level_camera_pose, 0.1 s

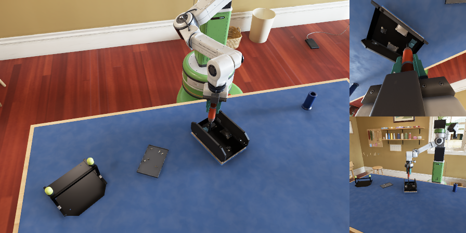R 161 878 810, -1 100 -1, -99 -1 17, 30. Base. Camera 1819, 0 75 66, 100 0 0
R540720452499600499401499517030 B500500500

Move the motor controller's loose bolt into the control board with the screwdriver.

R540720453499600500401499517000
